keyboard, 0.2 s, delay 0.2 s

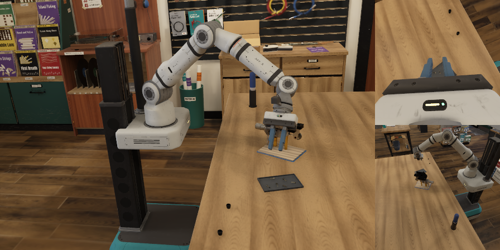R 268 585 1184, -28 79 -54, -88 1 47, 25. Base. Camera 758, -3 38 93, 100 7 0

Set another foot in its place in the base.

> a27 f10 s36 i4 e2 l3
